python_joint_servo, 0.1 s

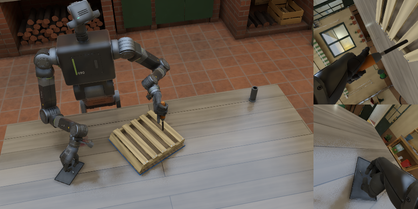R joints 18 10 -36 99 -22 -100 76, 446 -160 20, 4 -4 -100, 67 -74 5, 2, tips 17 34 106, 18 59 108, 7 44 74, -10 40 66, -21 39 60. L joints -25 38 14 144 -2 -56 -38, 373 402 231, 57 75 -32, -78 62 8, 0, tips 65 -96 79, 21 -30 71, 6 -28 60, -11 -27 53, -27 -37 66. Torso joints 326. Base. Camera 1534 154 1415, -72 11 -68, 19 98 -4
right.servo_j([0.310, 0.169, -0.625, 1.736, -0.389, -1.753, 1.331])
right.gripper.move(0.002)
right.move_thumb(0.017, 0.034, 0.106)
right.move_index(0.018, 0.059, 0.108)
right.move_middle(0.007, 0.044, 0.074)
right.move_ring(-0.010, 0.040, 0.066)
right.move_little(-0.021, 0.039, 0.060)
left.servo_j([-0.432, 0.671, 0.236, 2.510, -0.032, -0.978, -0.663])
left.gripper.move(0.000)
left.move_thumb(0.065, -0.096, 0.079)
left.move_index(0.021, -0.030, 0.071)
left.move_middle(0.006, -0.028, 0.060)
left.move_ring(-0.011, -0.027, 0.053)
left.move_little(-0.027, -0.037, 0.066)
torso.move(0.326)
base.move(0.000, 0.000, 0.000)

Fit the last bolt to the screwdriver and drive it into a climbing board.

right.gripper.move(0.003)
right.move_thumb(0.018, 0.035, 0.106)
left.servo_j([-0.431, 0.674, 0.238, 2.511, -0.025, -0.983, -0.662])
left.move_thumb(0.064, -0.095, 0.080)
left.move_index(0.022, -0.029, 0.067)
left.move_middle(0.006, -0.031, 0.059)
left.move_ring(-0.011, -0.028, 0.051)
left.move_little(-0.027, -0.037, 0.064)
